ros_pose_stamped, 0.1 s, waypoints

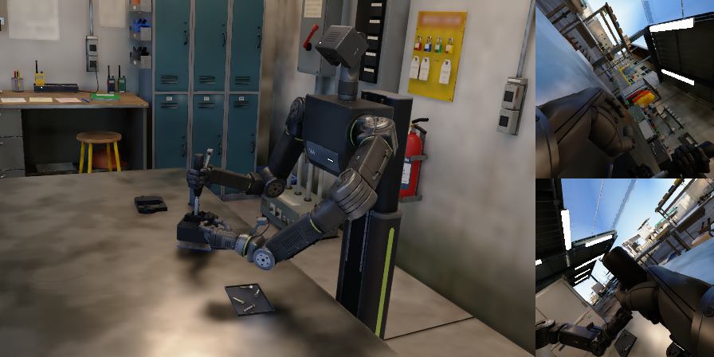R 482 -90 232, -25 97 6, 96 24 16, 0, tips 31 54 87, 16 29 61, 5 27 61, -7 23 58, -17 23 58. L 534 86 157, 7 -98 20, -100 -7 2, 8, tips 14 -24 90, 15 -55 92, 5 -36 62, -8 -34 55, -18 -33 50. Base. Camera 1020 1390 699, -43 -86 -28, -90 43 6
right_pose: {position: {x: 0.4822, y: -0.0895, z: 0.2320}, orientation: {x: -0.373, y: -0.576, z: -0.489, w: 0.538}}
right_gripper: {position: 0.0000}
right_thumb: {thumb_x: 0.0306, thumb_y: 0.0536, thumb_z: 0.0866}
right_index: {index_x: 0.0164, index_y: 0.0288, index_z: 0.0613}
right_middle: {middle_x: 0.0046, middle_y: 0.0273, middle_z: 0.0612}
right_ring: {ring_x: -0.0070, ring_y: 0.0235, ring_z: 0.0584}
right_little: {little_x: -0.0175, little_y: 0.0230, little_z: 0.0577}
left_pose: {position: {x: 0.5336, y: 0.0863, z: 0.1574}, orientation: {x: 0.467, y: -0.427, z: 0.563, w: 0.532}}
left_gripper: {position: 0.0083}
left_thumb: {thumb_x: 0.0143, thumb_y: -0.0243, thumb_z: 0.0901}
left_index: {index_x: 0.0145, index_y: -0.0546, index_z: 0.0918}
left_middle: {middle_x: 0.0050, middle_y: -0.0360, middle_z: 0.0617}
left_ring: {ring_x: -0.0080, ring_y: -0.0342, ring_z: 0.0554}
left_little: {little_x: -0.0178, little_y: -0.0330, little_z: 0.0500}
base: {forward: 0.0000, left: 0.0000, turn_left: 0.000}

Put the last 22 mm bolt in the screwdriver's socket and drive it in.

right_pose: {position: {x: 0.4823, y: -0.0902, z: 0.2280}, orientation: {x: -0.375, y: -0.572, z: -0.489, w: 0.541}}
right_thumb: {thumb_x: 0.0282, thumb_y: 0.0630, thumb_z: 0.0802}
right_index: {index_x: 0.0182, index_y: 0.0378, index_z: 0.0423}
right_middle: {middle_x: 0.0046, middle_y: 0.0383, middle_z: 0.0471}
right_ring: {ring_x: -0.0092, ring_y: 0.0366, ring_z: 0.0415}
right_little: {little_x: -0.0191, little_y: 0.0341, little_z: 0.0368}
left_pose: {position: {x: 0.5345, y: 0.0863, z: 0.1570}, orientation: {x: 0.466, y: -0.428, z: 0.561, w: 0.533}}
left_thumb: {thumb_x: 0.0150, thumb_y: -0.0252, thumb_z: 0.0905}
left_index: {index_x: 0.0147, index_y: -0.0546, index_z: 0.0918}
left_middle: {middle_x: 0.0050, middle_y: -0.0366, middle_z: 0.0604}
left_little: {little_x: -0.0175, little_y: -0.0331, little_z: 0.0497}
